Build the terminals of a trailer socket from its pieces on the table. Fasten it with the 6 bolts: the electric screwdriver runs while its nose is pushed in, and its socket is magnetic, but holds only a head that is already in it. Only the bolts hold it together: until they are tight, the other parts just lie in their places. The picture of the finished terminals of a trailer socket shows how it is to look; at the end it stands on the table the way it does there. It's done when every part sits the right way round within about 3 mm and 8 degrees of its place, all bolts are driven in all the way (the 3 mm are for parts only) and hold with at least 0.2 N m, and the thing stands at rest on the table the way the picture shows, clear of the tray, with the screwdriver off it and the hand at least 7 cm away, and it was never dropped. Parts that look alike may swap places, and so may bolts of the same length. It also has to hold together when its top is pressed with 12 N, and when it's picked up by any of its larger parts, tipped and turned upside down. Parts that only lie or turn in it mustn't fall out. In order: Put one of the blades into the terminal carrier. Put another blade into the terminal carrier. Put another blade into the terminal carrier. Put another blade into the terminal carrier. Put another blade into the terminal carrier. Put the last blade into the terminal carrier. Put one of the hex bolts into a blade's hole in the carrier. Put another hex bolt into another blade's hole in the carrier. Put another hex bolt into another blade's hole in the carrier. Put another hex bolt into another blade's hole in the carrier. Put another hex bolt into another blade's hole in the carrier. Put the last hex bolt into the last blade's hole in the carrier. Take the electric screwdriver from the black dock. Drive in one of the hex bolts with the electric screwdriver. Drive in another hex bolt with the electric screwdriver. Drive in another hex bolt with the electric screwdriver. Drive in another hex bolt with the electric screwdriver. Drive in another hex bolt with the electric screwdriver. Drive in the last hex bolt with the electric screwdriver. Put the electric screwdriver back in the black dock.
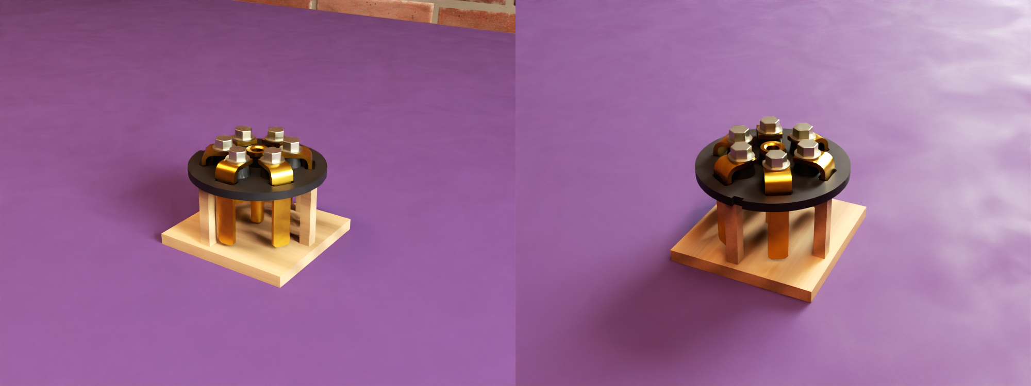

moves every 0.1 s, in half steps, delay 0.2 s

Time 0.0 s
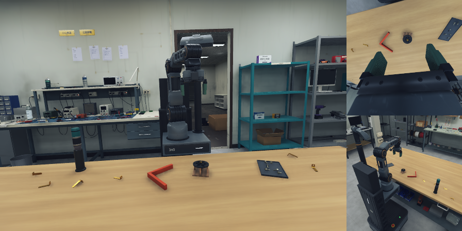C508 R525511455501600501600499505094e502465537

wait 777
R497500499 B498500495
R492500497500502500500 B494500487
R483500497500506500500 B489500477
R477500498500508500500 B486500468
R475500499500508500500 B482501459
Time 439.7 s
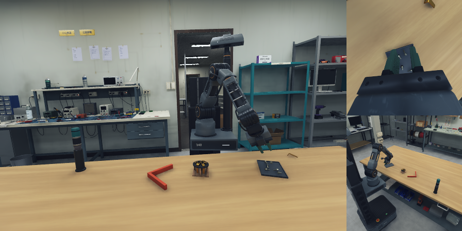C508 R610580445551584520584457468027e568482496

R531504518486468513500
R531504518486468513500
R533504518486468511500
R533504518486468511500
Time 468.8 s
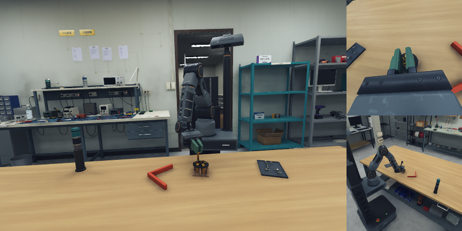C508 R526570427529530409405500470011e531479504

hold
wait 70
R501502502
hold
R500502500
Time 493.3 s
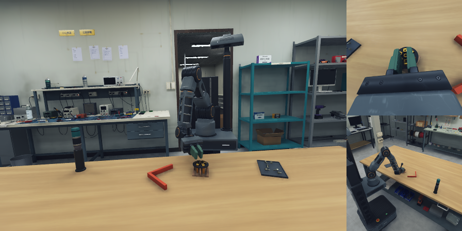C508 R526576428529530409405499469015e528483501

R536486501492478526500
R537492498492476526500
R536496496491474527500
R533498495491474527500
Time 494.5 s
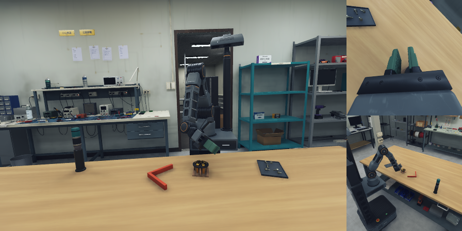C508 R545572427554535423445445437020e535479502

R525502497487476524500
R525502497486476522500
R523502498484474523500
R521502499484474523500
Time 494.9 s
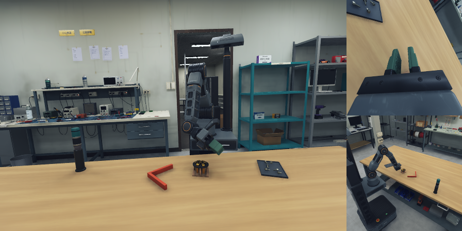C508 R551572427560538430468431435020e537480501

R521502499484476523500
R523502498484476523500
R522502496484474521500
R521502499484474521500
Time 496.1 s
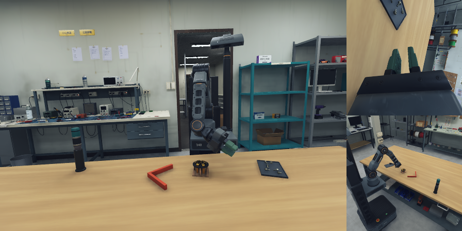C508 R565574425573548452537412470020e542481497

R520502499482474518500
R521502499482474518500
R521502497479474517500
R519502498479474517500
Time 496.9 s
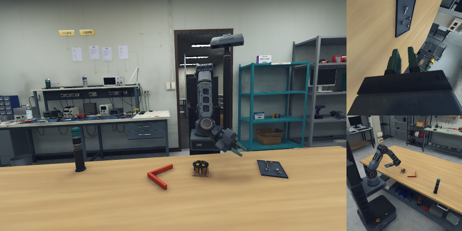C508 R574575424576556466563424515020e546482495

R521502497481472516500
R521502497480472514500
R521502497480472514500
R521502497480472514500
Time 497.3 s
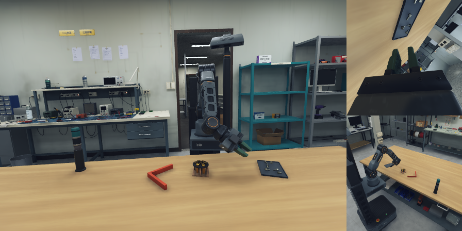C508 R579576424575560473566435539020e549482494

R521502499480472514500
R521502499479472512500
R522502496479472512500
R522504496479472512500
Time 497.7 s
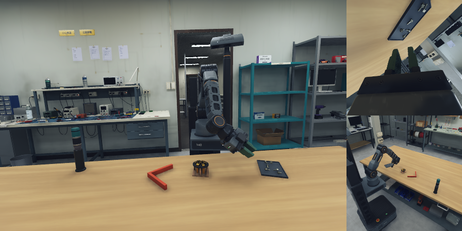C508 R584576424574564479561450561020e551483493

R523504498479472512500
R522502496481472511500
R524502495481472511500
R525504497481472511500
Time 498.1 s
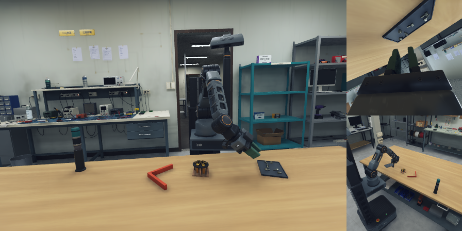C508 R589577423572568484550466580020e554484492

R527506496481470511500
R527508496480470510500
R527512496482472509500
R525512497485474510500
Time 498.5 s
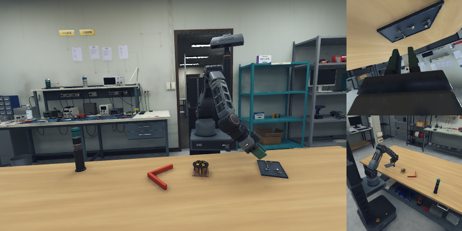C508 R594577422569572489533482593020e557485491

R522514496486476509500
R516516497489480505500
R510518497493486503500
R504520500497492504500
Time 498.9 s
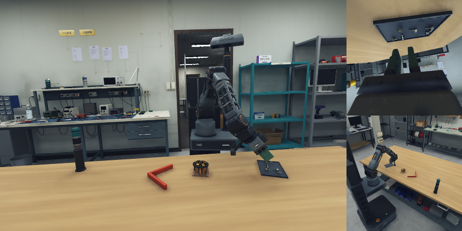C508 R600580421566575494514496599020e560487488

R501518502
R500512500
R500508500
hold
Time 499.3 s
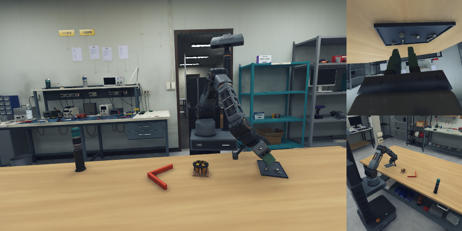C508 R601584421564577496507499600020e561490486

hold
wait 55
R500500500500500500497
R498506501500506500500
R496514502499514498506
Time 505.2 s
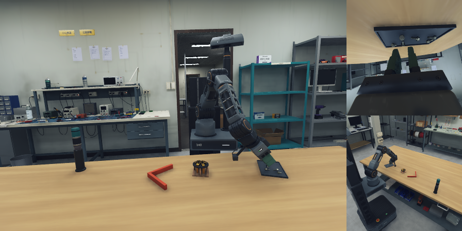C508 R601585421564577496507499600020e562490486

R498518501499512498500
R498518501
R500516500
R500514500
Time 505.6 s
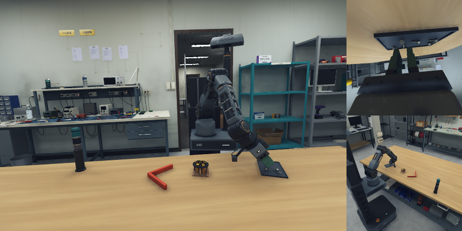C508 R601588421564576492514499599016e561490486

R500508500
R500506500500500500497
hold
R500502500500500500497
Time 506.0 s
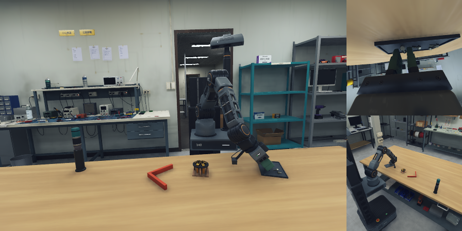C508 R601591421564576491514499599016e562492484

R500500500500500500497
R500500500500500500497
hold
R500498500500500500497
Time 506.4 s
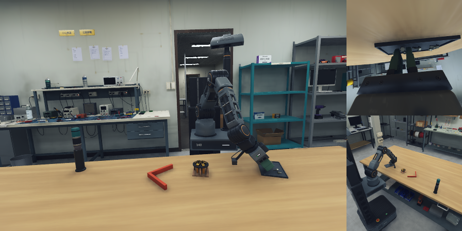C508 R601591421564576491514499599013e562492484

hold
R500500500
hold
hold
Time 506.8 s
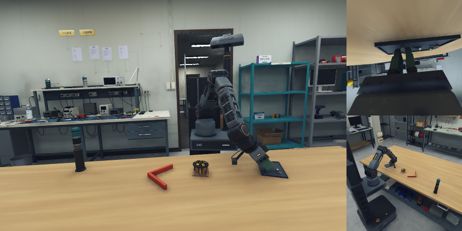C508 R601591421564576491514499599011e562492484

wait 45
R498492501
R498480501
R488472503498498505500
R472470507495492513500
R457474512493486519500
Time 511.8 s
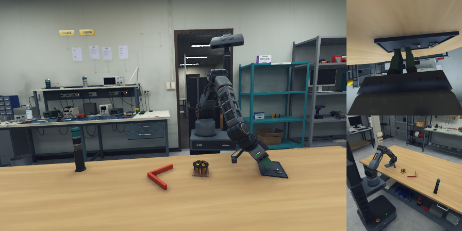C508 R600589422564576491514500599011e561491485

R447482514492484524500
R443488514490482529500
R444492513491480531500
R449496514491480531500
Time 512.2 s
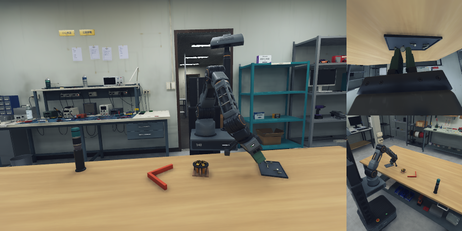C508 R591584424553585492503507600011e559485490

R452498512491482531500
R452496512489482532500
R454496511488480530500
R456496510490480529500
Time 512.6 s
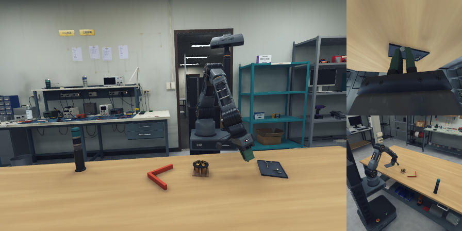C508 R580583427533594491487514598011e558481495

R456496510491480531500
R456496510491482531500
R457496507491482531500
R457496507491480531500
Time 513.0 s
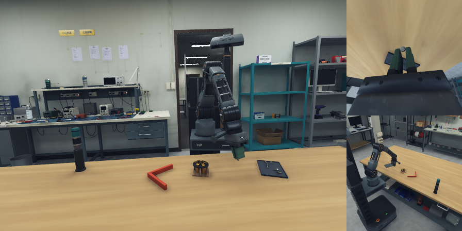C508 R570582429513598487469517594011e558478499

R458494509488480530500
R456494510488482530500
R453494509491482531500
R453492509491482531500
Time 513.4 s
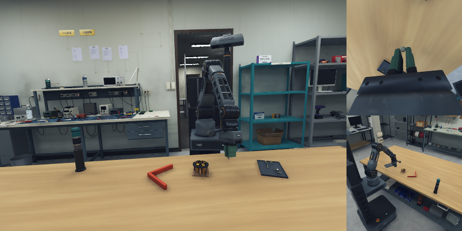C508 R560581431493597479453516587011e558476503

R452492510490482529500
R449492509490482529500
R446494508490482529500
R448496507489482528500
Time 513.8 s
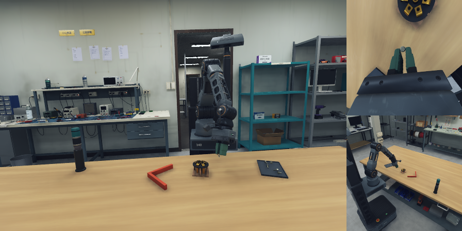C508 R550579432476592469439510578011e557474507

R452500507492486524500
R461504503495490518500
R469506500497492512500
R477510498497494508500
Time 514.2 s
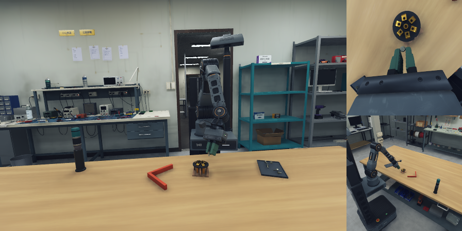C508 R539579434463584459429503570011e556472509

R486512494498498505500
R492512493
R496508495
R497504499
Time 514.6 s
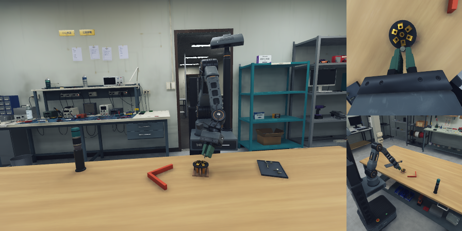C508 R535581433460581457426500568011e554474507

hold
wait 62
R499500498
R496500497
R496500495
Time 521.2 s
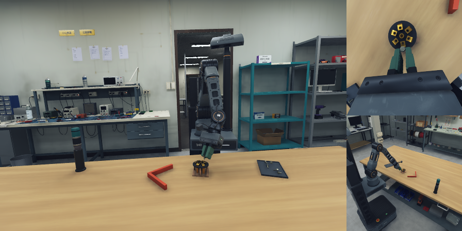C508 R534582432460581457426500568011e554474506

R496500495500498500500
R495500494
R493500495
R495500494
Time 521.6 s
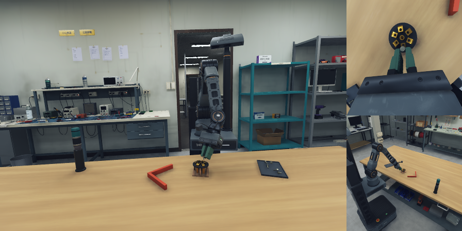C508 R533582432460581457426500567011e554474505

R496500495
R496500495
hold
R499500498
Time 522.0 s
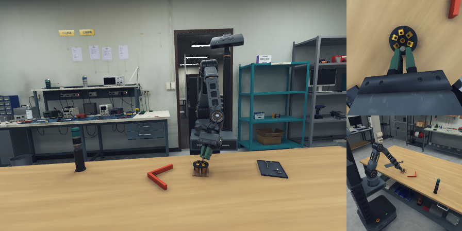C508 R532582430460581456426500567011e553475505

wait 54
R499502498
hold
R500502500
R501502502
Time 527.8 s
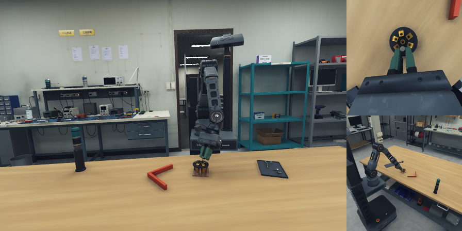C508 R532582430460581456426500567011e553475504

R500504500
hold
R500502500
R500500500
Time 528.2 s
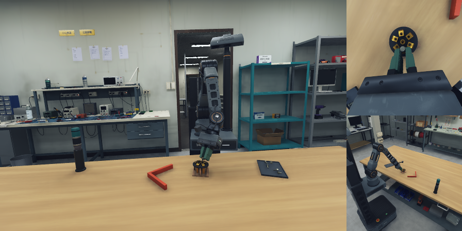C508 R532583430460581456426500567011e553475504

hold
hold
hold
hold
